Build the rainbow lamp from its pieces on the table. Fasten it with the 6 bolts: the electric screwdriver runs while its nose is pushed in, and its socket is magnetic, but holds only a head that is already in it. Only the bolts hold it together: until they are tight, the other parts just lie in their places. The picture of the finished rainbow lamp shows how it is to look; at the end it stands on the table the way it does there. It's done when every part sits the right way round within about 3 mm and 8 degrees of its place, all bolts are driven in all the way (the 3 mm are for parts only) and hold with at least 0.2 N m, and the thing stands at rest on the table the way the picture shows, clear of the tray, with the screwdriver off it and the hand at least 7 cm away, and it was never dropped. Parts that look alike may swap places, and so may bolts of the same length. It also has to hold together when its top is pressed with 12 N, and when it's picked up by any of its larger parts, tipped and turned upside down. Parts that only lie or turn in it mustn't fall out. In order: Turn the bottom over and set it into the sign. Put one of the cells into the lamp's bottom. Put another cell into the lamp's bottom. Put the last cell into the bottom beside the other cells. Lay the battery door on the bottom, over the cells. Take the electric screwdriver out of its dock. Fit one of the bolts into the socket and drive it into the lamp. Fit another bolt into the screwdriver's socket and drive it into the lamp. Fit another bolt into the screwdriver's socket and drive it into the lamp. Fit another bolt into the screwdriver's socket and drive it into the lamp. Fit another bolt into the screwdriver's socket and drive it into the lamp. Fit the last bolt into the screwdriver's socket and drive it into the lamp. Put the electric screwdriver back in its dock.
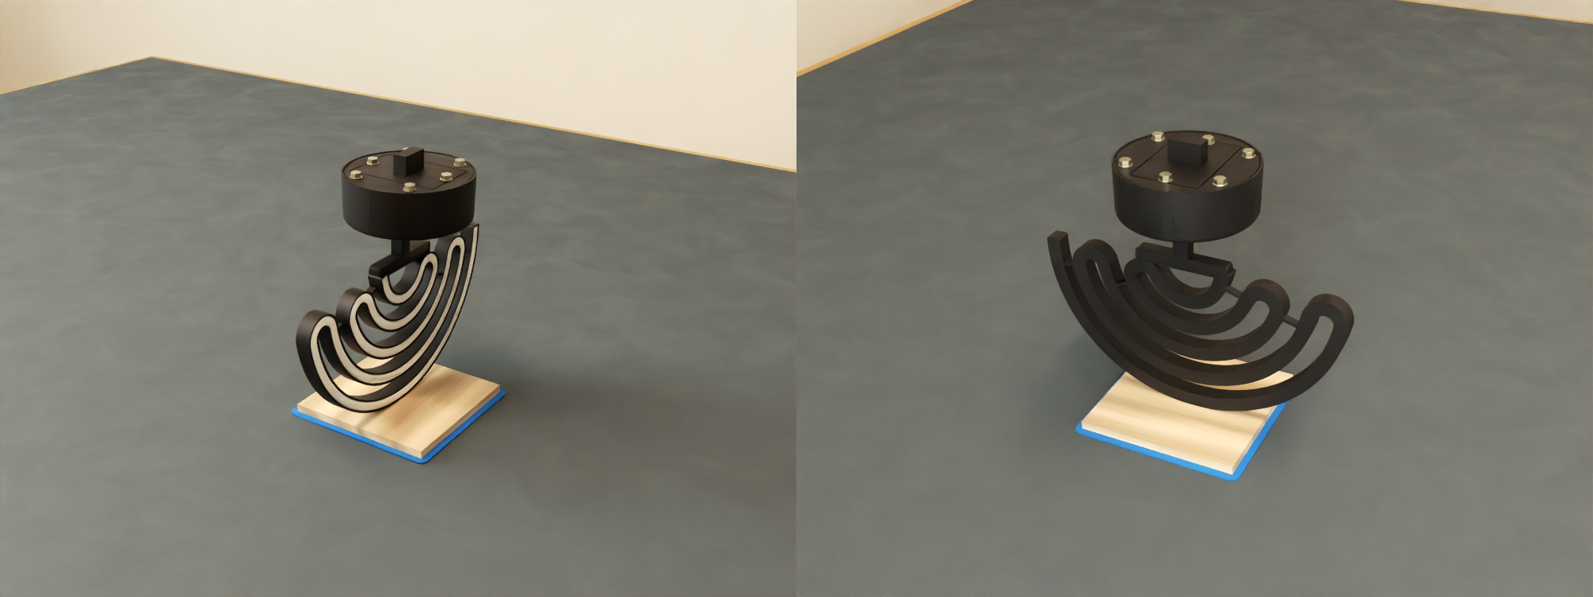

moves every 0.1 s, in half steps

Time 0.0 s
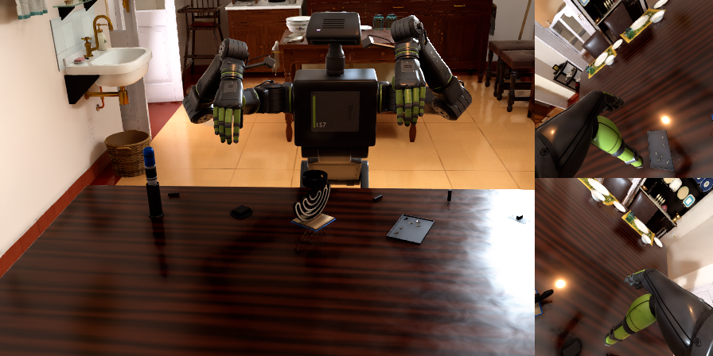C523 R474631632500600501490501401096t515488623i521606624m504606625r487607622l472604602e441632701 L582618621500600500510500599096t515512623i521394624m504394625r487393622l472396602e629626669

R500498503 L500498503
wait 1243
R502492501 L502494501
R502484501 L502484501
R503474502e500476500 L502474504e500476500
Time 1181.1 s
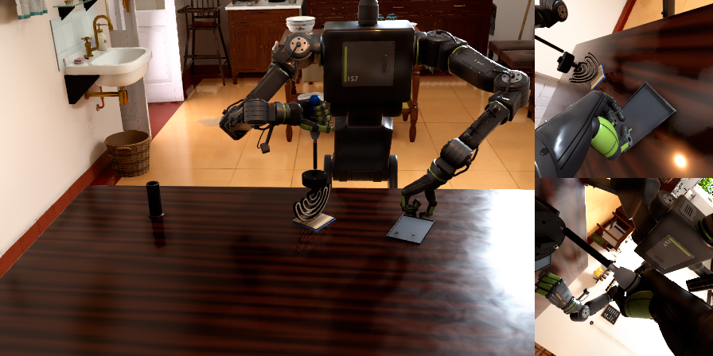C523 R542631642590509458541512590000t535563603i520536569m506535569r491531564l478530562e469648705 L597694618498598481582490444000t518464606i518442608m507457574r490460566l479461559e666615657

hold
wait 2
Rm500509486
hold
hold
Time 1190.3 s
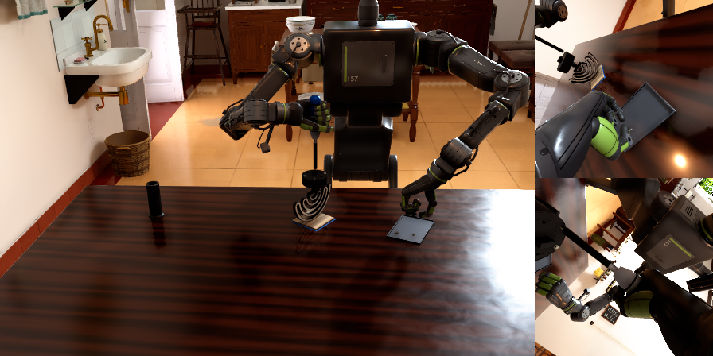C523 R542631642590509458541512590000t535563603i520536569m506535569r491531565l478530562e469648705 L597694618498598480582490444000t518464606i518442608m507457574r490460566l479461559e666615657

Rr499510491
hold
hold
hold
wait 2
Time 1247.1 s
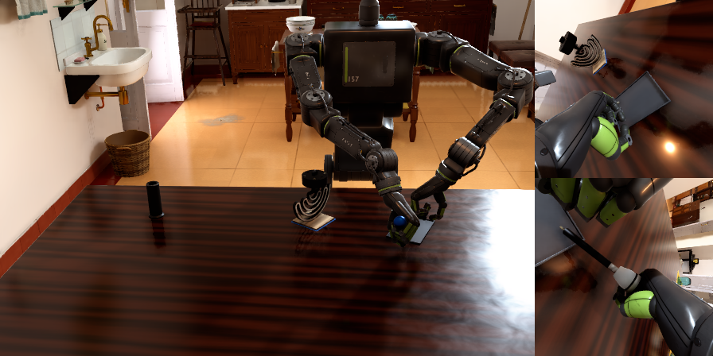C523 R572693576461586466588523458000t535563603i520537569m505536570r491531564l478530562e530625663 L603694612506597478589485457000t518464606i519442608m506457574r490460566l479461560e669613658

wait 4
Rm500510487
hold
hold
hold
Ri500508488m500510487
hold
R496492502r500510491
R491480496m500510487
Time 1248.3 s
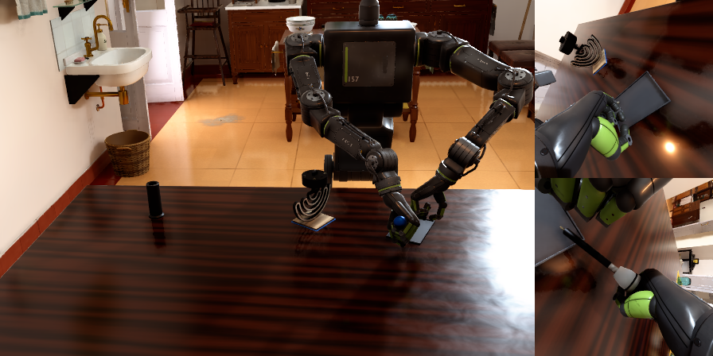C523 R572693576461586466588523458000t535564603i519537569m506535569r491531564l478530562e530624663 L603694612506597478589485457000t518464606i519442608m506457574r490460566l479461560e669613658

R485468490
R474454482
R466444476r499510491
R455436474
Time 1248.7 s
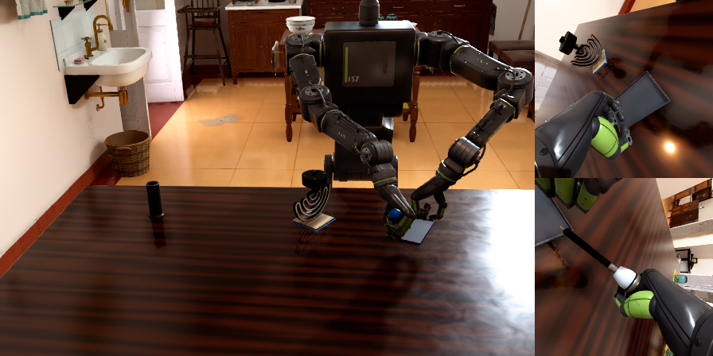C523 R567684571461586466588523458000t535564602i519537569m506535569r491531564l478530562e529620661 L603694612506597478589485457000t518464606i519442608m506457574r490460566l479461560e669613658

R446430472498500499500i501507487
R441424476496496499500
R441422483493492500500
R444418490489488502500e429466497
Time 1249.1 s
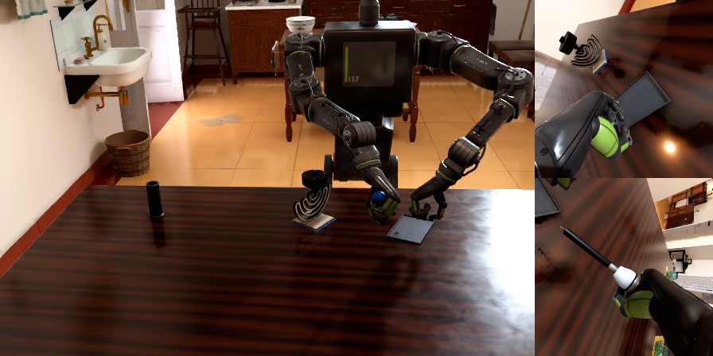C523 R555669565463584462589522460000t535564603i520537569m506535569r491531564l478530562e521613659 L603694612506597478589485457000t518464606i519442608m506457574r490460566l479461560e669613658

R448416498483484503500 Le495496497
R450414509478480504500m499511489l500509486
R454414521472476505500
R453424536471472504500r498510491
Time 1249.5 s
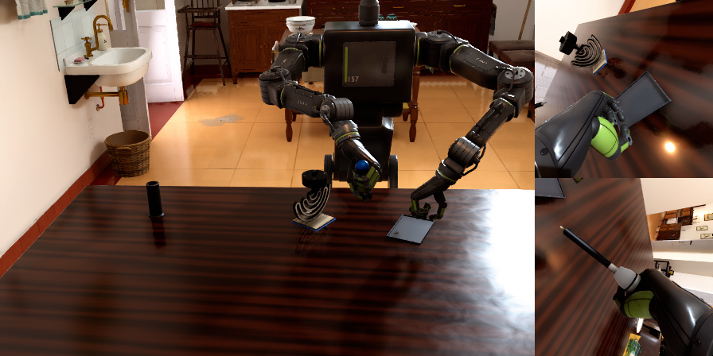C523 R545650565467575442594519471000t535564603i520537569m505535569r491531564l478530562e498607662 L603694612506597478589485457000t518464606i519442608m506457574r490460566l479461560e669612657

R457428548471472504500
R461436563472472505500m500511489
R467448575472472505500
R473458584472474505500
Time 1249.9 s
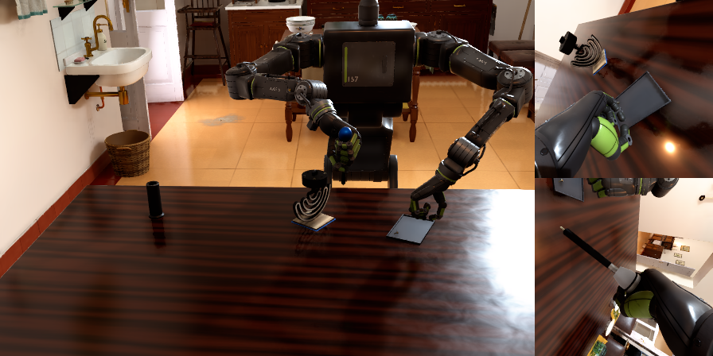C523 R537636577479557421597518487000t535563603i520537569m505535569r491531564l478530562e475606674 L603694612506597478589485457000t518464606i519442608m506457574r490460566l479461560e669612657

R480466591475474504500
R490474595476476503500r499510490
R495480594476478503500
R501488593479478505500
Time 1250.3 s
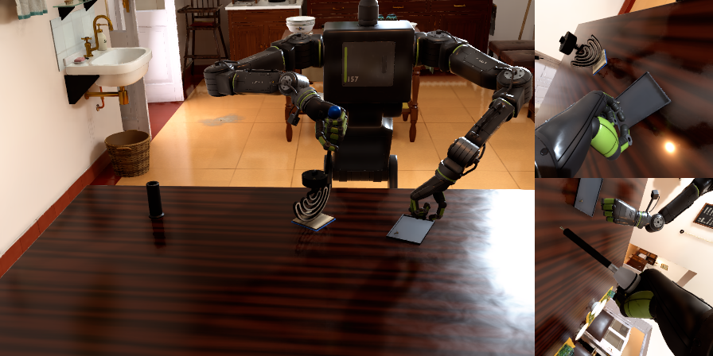C523 R534629597493539408598521502000t535564603i520537569m505535569r491531564l478530562e459608690 L602694612506597478589485457000t518464606i519442608m506457574r490460566l479461560e668612657

R506494589482480505500
R508500576484484501500
R509506557489488502500
R510510538493492503500
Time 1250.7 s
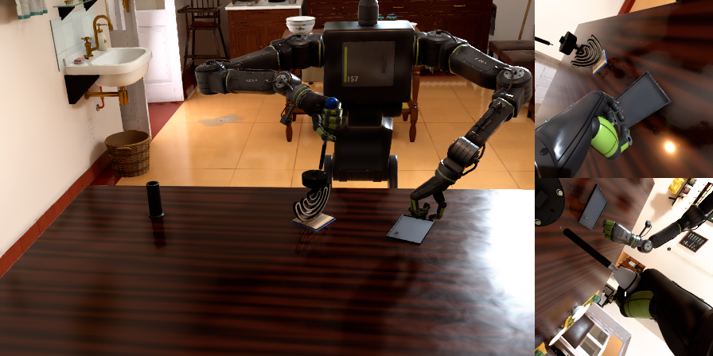C523 R536629614504527404596524511000t535564603i520537569m505535569r491531564l478530562e452610702 L602694612506597478589485457000t518464606i519442608m506457574r490460566l479461560e668613657

R507512525497496500500
R504510512498498499500i501507487
R501508506
R500502503502500501500
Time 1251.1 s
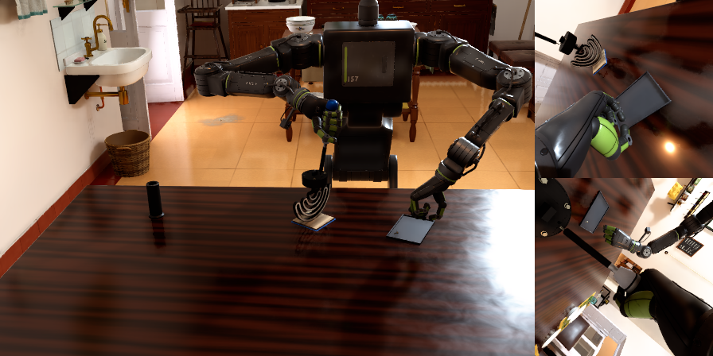C523 R536631616506524403596525512000t535563603i520537569m505535569r491531564l478530562e451612705 L602694612506597478589485457000t518464606i519442608m506457574r490460566l479461560e668613657

hold
hold
hold
Rl501509486
Rr500510491
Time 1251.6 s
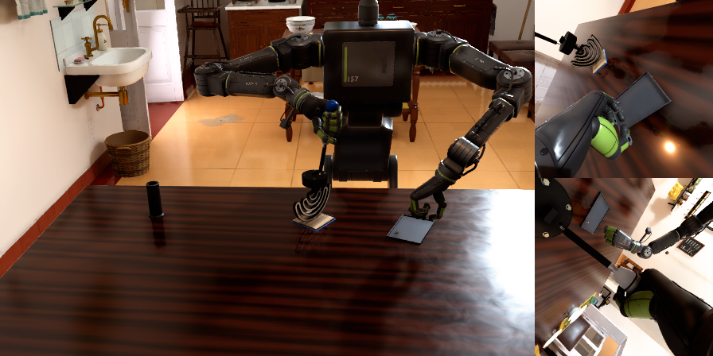C523 R536632616506525403596525512000t535563603i520537569m505535569r491531564l478530562e451612705 L602694612506597478589485457000t518464606i519442608m506457574r490460566l479461560e668613657

Rm500511490
hold
Rr499510491
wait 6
Rr498510491l500509486
hold
hold
hold
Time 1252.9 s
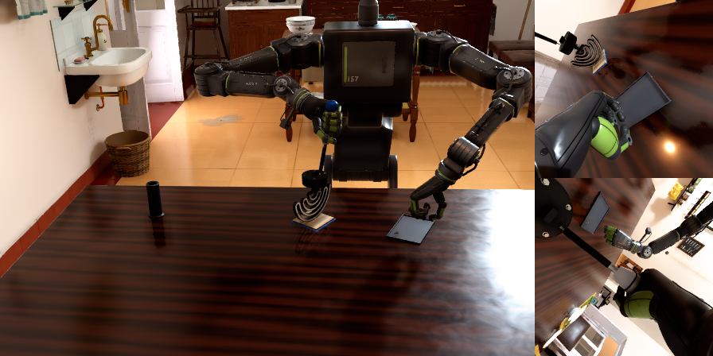C523 R536632616506525403596525512000t535563603i520537569m506535569r491531564l478530562e451612705 L602694612506597478589485457000t518464606i519442608m506457574r490460566l479461560e668613657

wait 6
Rr499510491
hold
Rl500509487
hold
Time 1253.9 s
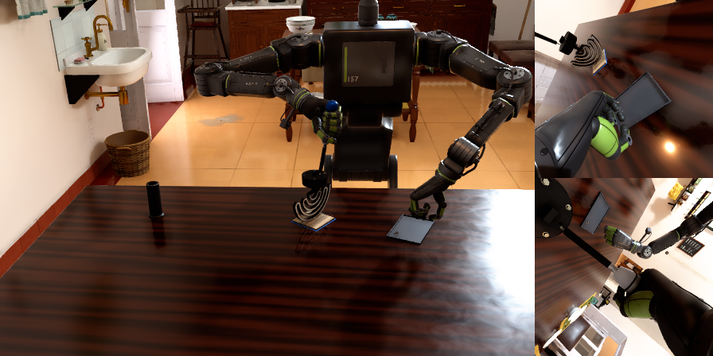C523 R536632616506525403596525512000t535563603i520537569m505535569r491531564l478530562e451612705 L602694612506597478589485457000t518464606i519442608m506457574r490460566l479461560e668613657

hold
hold
hold
hold
Rm499511490
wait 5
Rl500509486
hold
hold
hold
Rm500511489
Ri500507487r500510490
hold
hold
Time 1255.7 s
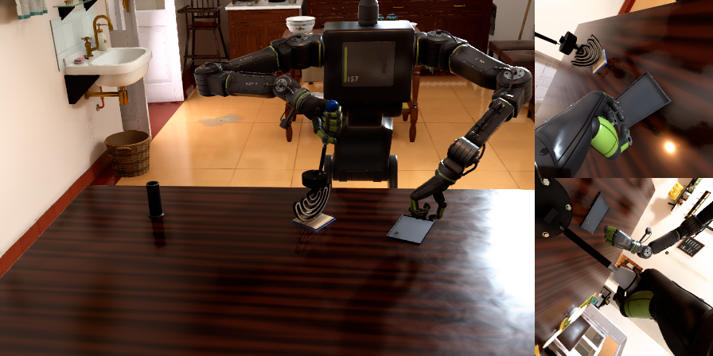C523 R536632616506525403596525512000t535564602i520537569m505535569r491531564l478530562e451612705 L602694612506597478589485457000t518464606i519442608m506457574r490460566l479461560e668613657

hold
hold
Rr499510490
Ri501507487
hold
hold
hold
Rm500511490r498510491
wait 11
Rr499510491
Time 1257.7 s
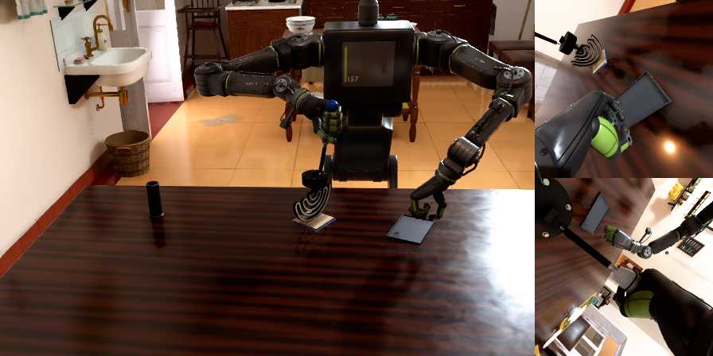C523 R536632616506525403596525512000t535564603i520537569m506535569r491531564l478530562e451612705 L602694612506597478589485457000t518464606i519442608m506457574r490460566l479461560e668613657

hold
hold
Rl501509486
hold
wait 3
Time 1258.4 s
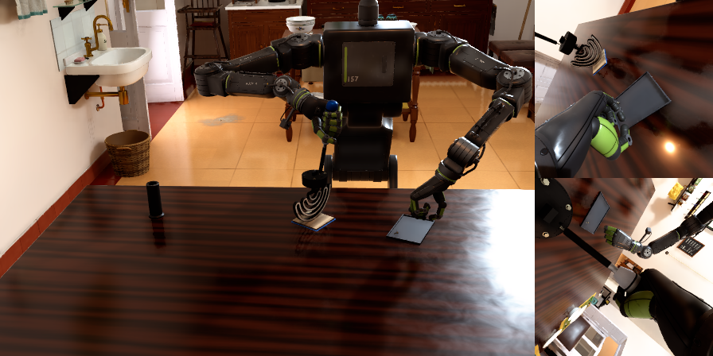C523 R536632616506525403596525512000t535564603i520537569m506535569r491531564l479530562e451612705 L602694612506597478589485457000t518464606i519442608m506457574r490460566l479461560e668613657

hold
hold
Rl500509486
hold
Rr500510490
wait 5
Rr499510491
hold
Rr498510491
hold
hold
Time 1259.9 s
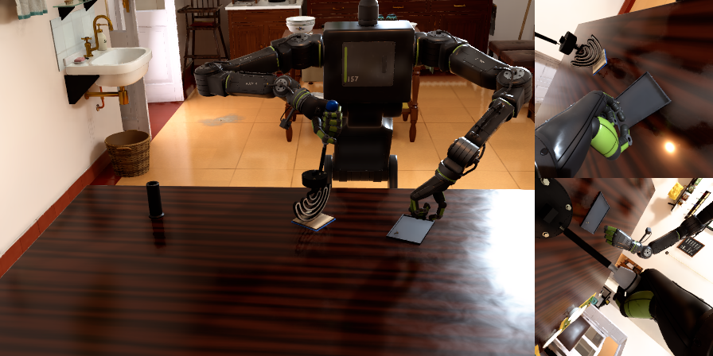C523 R536632616506525403596525512000t535564603i520537569m506535569r491531564l478530562e451612705 L602694612506597478589485457000t518464606i519442608m506457574r490460566l479461560e668613657

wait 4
Rm499511489
hold
hold
Ri501507486
hold
Rr499510490
hold
hold
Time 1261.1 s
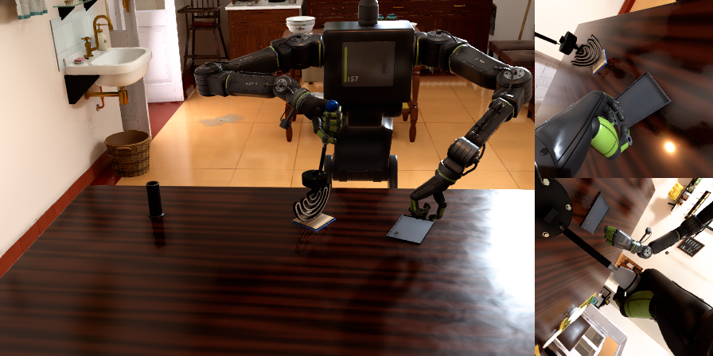C523 R536632616506525403596525512000t535563603i520537569m505535569r491531564l478530562e451612705 L602694612506597478589485457000t518464606i519442608m506457574r490460566l479461560e668613657

hold
Rm500511490
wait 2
Ri500507487
R504500505
R505504506r499510491
R505504506
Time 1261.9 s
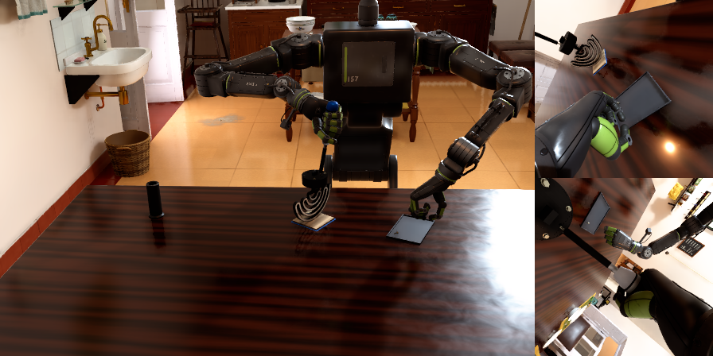C523 R537632617506525403596525512000t535564602i520537569m505535569r491531564l478530562e451612705 L602694612506597478589485457000t518464606i519442608m506457574r490460566l479461560e668613657

R507504505
R506502502
R506502499i501507487
R502500501500500497500
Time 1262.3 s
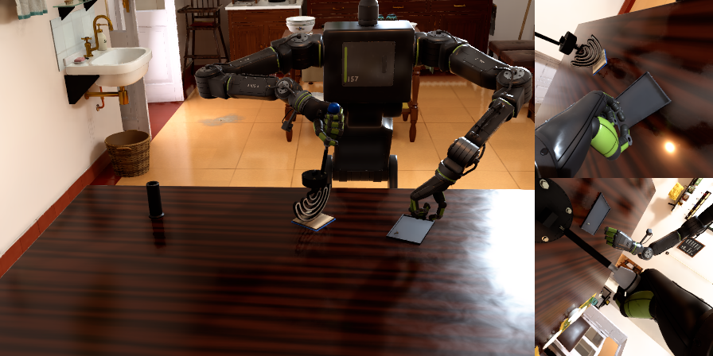C523 R538634617506525403596525512000t535564602i520537569m505535569r491531564l478530562e452613704 L602694612506597478589485457000t518464606i519442608m506457574r490460566l479461560e668613657

R497498508498500496500
R491496513495500494500
R487492515490500490500
R485490519488500489500
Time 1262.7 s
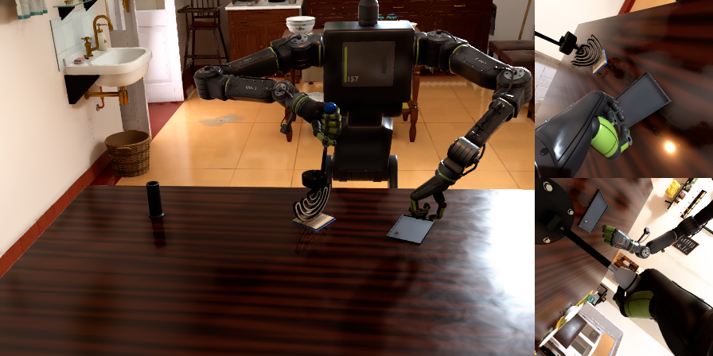C523 R536633618507519402597521511000t535563603i520537569m505535569r491531564l478530562e450615709 L602694612506597478589485457000t518464606i519442608m506457574r490460566l479461560e668613657

R485490521488500486500
R487490518489500488500
R490492515491500492500
R494494508
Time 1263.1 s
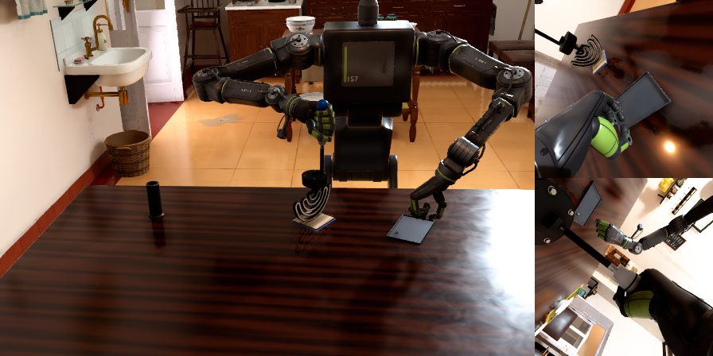C523 R533631622509510401599513510000t535563603i520537569m505535569r491531564l478530562e448619716 L602694612506597478589485457000t518464606i519442608m506457574r490460566l479461560e668613657

R499496504498500499500
hold
hold
hold
hold
hold
hold
hold
hold
hold
Rm500511490
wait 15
Rl500508486
hold
hold
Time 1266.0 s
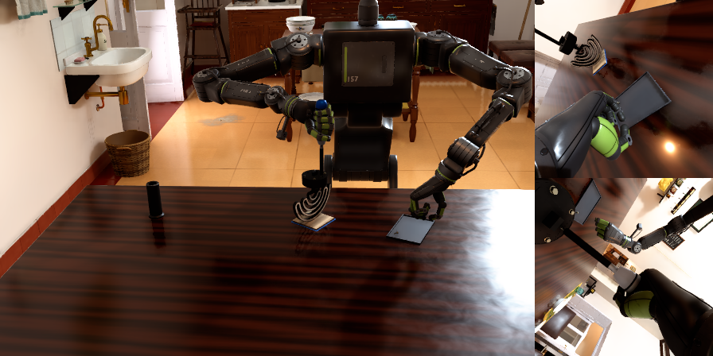C523 R532631622509509401599513510000t535563603i520537569m505535569r491531564l478530562e448619717 L602694612506597478589485457000t518464606i519442608m506457574r490460566l479461560e668613657

hold
hold
hold
hold
Rl500509486
hold
hold
hold
hold
hold
hold
hold
hold
Rl501509486
hold
hold
hold
Ri501507488
hold
hold
hold
hold
hold
Rl500509486
hold
hold
hold
hold
hold
hold
hold
hold
Rm499511490
hold
hold
Ri500507488
hold
hold
hold
hold
hold
hold
hold
hold
Rm500511489
hold
hold
hold
Ri501507487
Rm500511490
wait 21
Rl500509487
hold
hold
Ri501507488
hold
hold
R502498504
R502502504
R503506502
R502508501
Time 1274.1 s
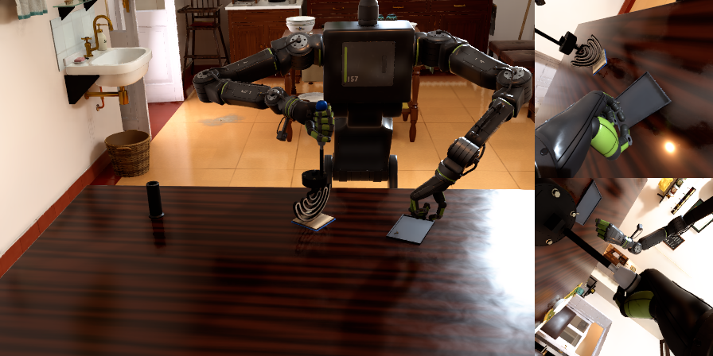C523 R532632622509509401599513510000t535563603i520537569m506535569r491531564l478530562e448620717 L602694612506597478589485457000t518464606i519442608m506457574r490460566l479461560e668613657

R502508501
R500508500
hold
R500506500
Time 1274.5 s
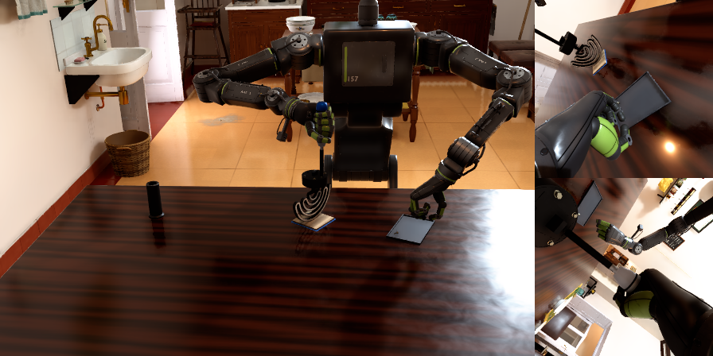C523 R533632622509509401599513510000t535563603i520537569m506535569r491531564l478530562e448620717 L602694612506597478589485457000t518464606i519442608m506457574r490460566l479461560e668613657

Rl501509486
R502504501
hold
R500506500
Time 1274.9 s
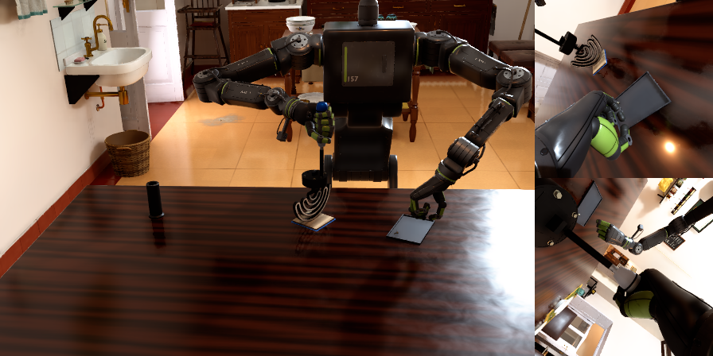C523 R533633622509510401599513510000t535563603i520537569m506535569r491531564l478530562e448620717 L602694612506597478589485457000t518464606i519442608m506457574r490460566l479461560e668613657

hold
R502504501
hold
hold
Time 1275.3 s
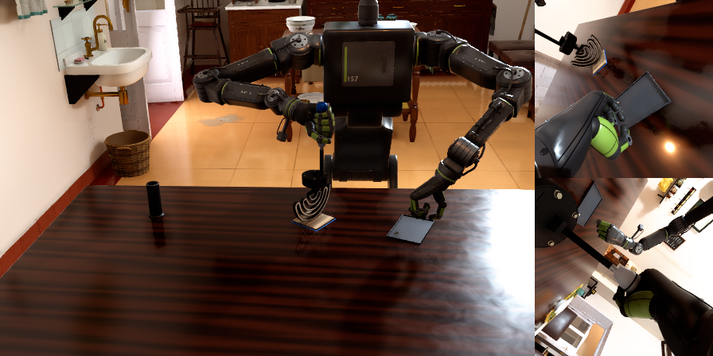C523 R533633622509510401599513510000t535563603i520537569m506535569r491531564l478530562e448620716 L602694612506597478589485457000t518464606i519442608m506457574r490460566l479461560e668613657

Rl500509486
R500506500
hold
R502504501
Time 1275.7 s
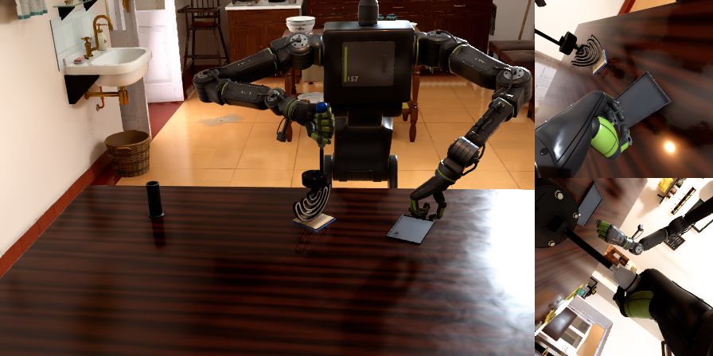C523 R533633622509510401599513510000t535563603i520537569m506535569r491531564l478530562e448620716 L602694612506597478589485457000t518464606i519442608m506457574r490460566l479461560e668613657

hold
hold
hold
hold
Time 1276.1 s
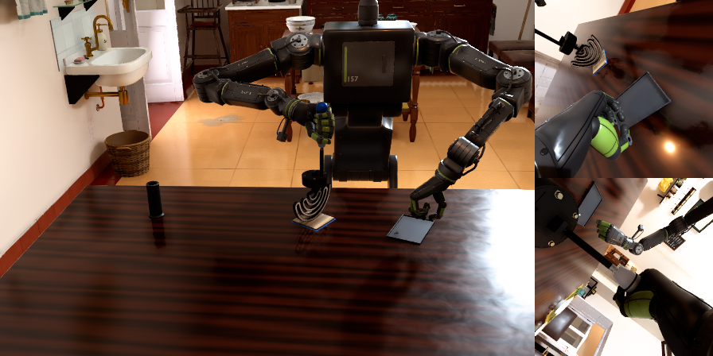C523 R533633622509510401599513510000t535563603i520537569m506535569r491531564l478530562e448620716 L602694612506597478589485457000t518464606i519442608m506457574r490460566l479461560e668613657

R502506501m499511490
hold
R500504500
Ri500507488
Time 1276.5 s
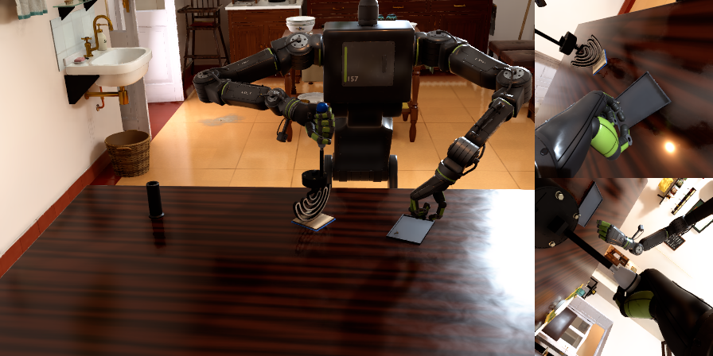C523 R533633622509510401599513510000t535563603i520537569m505535569r491531564l478530562e448620716 L602694612506597478589485457000t518464606i519442608m506457574r490460566l479461560e668613657

hold
Rm500511490
hold
hold
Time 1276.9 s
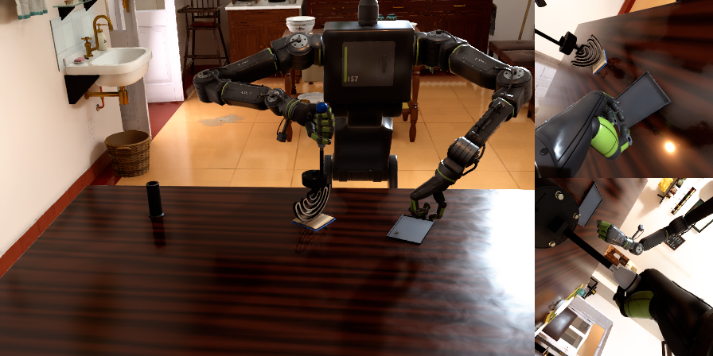C523 R533633622509510401599513510000t535564602i520537569m505535569r491531564l478530562e448620716 L602694612506597478589485457000t518464606i519442608m506457574r490460566l479461560e668613657

R502506501
hold
hold
hold
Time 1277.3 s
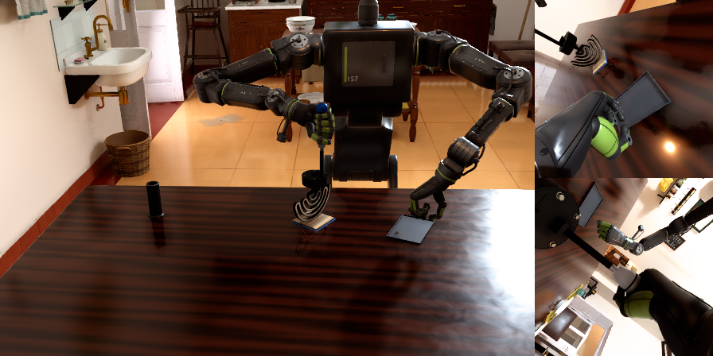C523 R533633622509510401599513510000t535564602i520537569m505535569r491531564l478530562e448620716 L602694612506597478589485457000t518464606i519442608m506457574r490460566l479461560e668613657

hold
hold
Ri501507488
hold
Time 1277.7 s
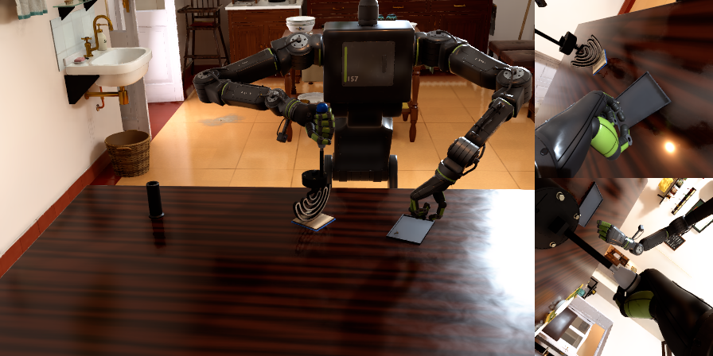C523 R533633622509510401599513510000t535564603i520537569m505535569r491531564l478530562e448620716 L602694612506597478589485457000t518464606i519442608m506457574r490460566l479461560e668613657

hold
hold
hold
R500504500m500511489
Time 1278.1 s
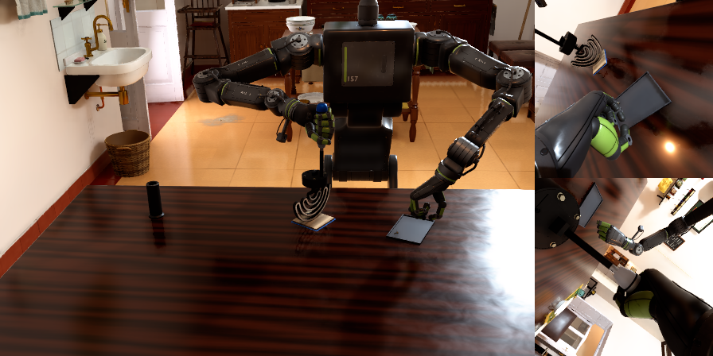C523 R533634622509510401599513511000t535564603i520537569m505535569r491531564l478530562e448620716 L602694612506597478589485457000t518464606i519442608m506457574r490460566l479461560e668613657

hold
hold
hold
Re501496498
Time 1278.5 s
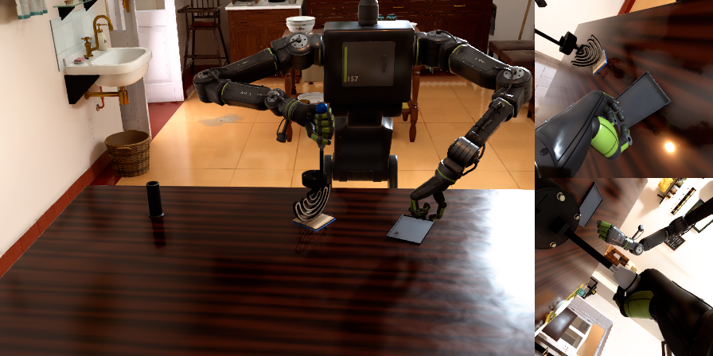C523 R533634622509510401599513510000t535564603i520537569m505535569r491531564l478530562e448620717 L602694612506597478589485457000t518464606i519442608m506457574r490460566l479461560e668613657

Ri501507487
hold
hold
R500500503
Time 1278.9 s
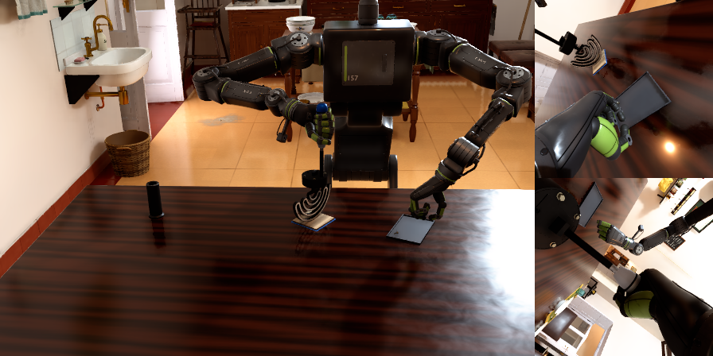C523 R533634622509510401599513510000t535563603i520537569m505535569r491531564l478530562e448618716 L602694612506597478589485457000t518464606i519442608m506457574r490460566l479461560e668612657

R502498501500500500500
R504500501502500501500
R510502492507502507500
R520506482514500515500
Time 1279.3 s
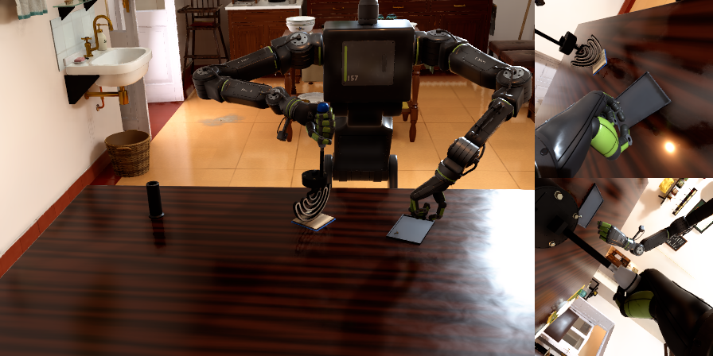C523 R533633621508513401598515510000t535563603i520537569m505535569r491531564l478530562e448616714 L602694612506597478589485457000t518464606i519442608m506457574r490460566l479461560e668612657

R526512477521500519500
R527516475522500520500
R526518477522500520500
R525518478522500520500e531464438
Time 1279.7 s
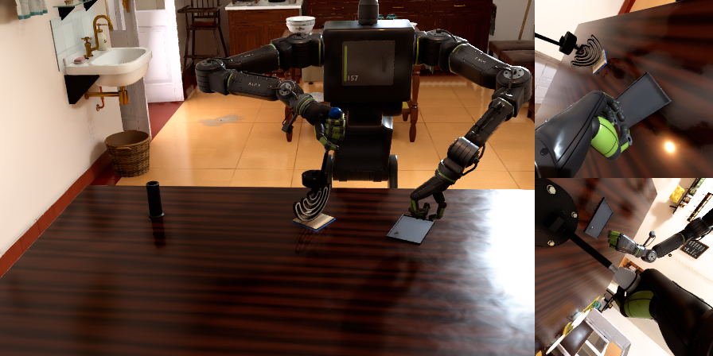C523 R539637615505531405595528515000t535563603i520537569m505535569r491531564l478530562e453607700 L602694612506597478589485457000t518464606i519442608m506457574r490460566l479461560e668612657

R525520478522502520500r500510490
R521522480522502520500
R517514485519500515500
R512498494509500508500
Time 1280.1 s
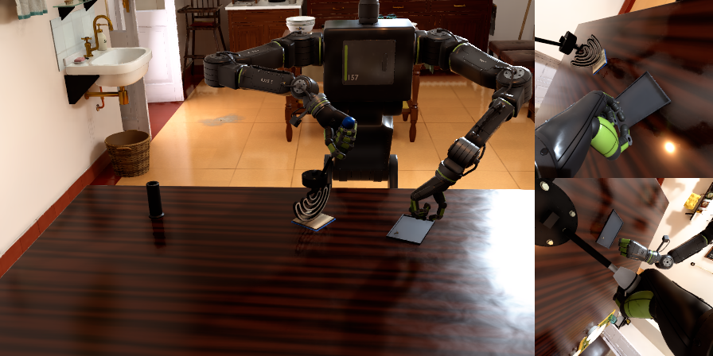C523 R543643610499547412589540520000t535563603i520537569m505535569r491531564l478530562e460600688 L603694612506597478589485457000t518464606i519442608m506457574r490460566l479461560e668612657

R508484499503500502500m500511490
R507476497r499510491
R505480496
hold
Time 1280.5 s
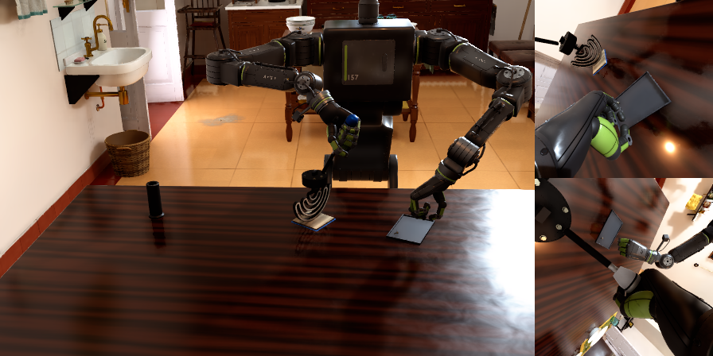C523 R544640609499548412589541521000t535563603i520537569m506535569r491531564l478530562e462598686 L602694612506597478589485457000t518464606i519442608m506457574r490460566l479461560e668612657

hold
Rr498510491
hold
hold
hold
Rl500509485
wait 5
Rr499510490
hold
hold
